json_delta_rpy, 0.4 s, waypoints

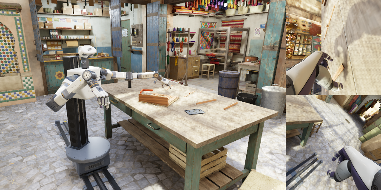R 561 -460 183, 0 0 -100, 97 -26 0, 21, tips 15 22 125, 15 72 125, 7 43 75, -10 40 66, -21 39 59. L 602 782 28, 1 57 -82, -100 3 0, 55, tips 15 0 124, 15 -96 125, 7 -43 74, -10 -41 66, -21 -39 59. Base. Camera 1271 -1443 609, -39 88 -28, 92 40 -1

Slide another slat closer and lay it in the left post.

{"right": {"rotation": {"roll": 0.1, "pitch": 0.0, "yaw": 0.0}, "thumb": {"thumb_x": 0.1, "thumb_y": -0.1, "thumb_z": 0.0}, "index": {"index_x": 0.1, "index_y": -0.8, "index_z": -0.2}, "middle": {"middle_x": -0.1, "middle_y": 0.2, "middle_z": -0.3}, "ring": {"ring_x": -0.1, "ring_y": 0.1, "ring_z": 0.3}, "little": {"little_x": -0.1, "little_y": 0.0, "little_z": -0.2}}, "left": {"position": {"x": -0.1, "y": 0.1, "z": 0.6}, "grip": 0.30, "thumb": {"thumb_x": 1.3, "thumb_y": -16.7, "thumb_z": -17.6}, "index": {"index_x": 1.0, "index_y": 18.8, "index_z": -18.0}, "middle": {"middle_x": 0.0, "middle_y": -0.1, "middle_z": -0.3}, "ring": {"ring_x": -0.1, "ring_y": -0.1, "ring_z": -0.6}, "little": {"little_x": 0.4, "little_y": 0.2, "little_z": 0.0}}, "base": {"forward": -0.6, "left": 0.4, "turn_left": 0.0}}
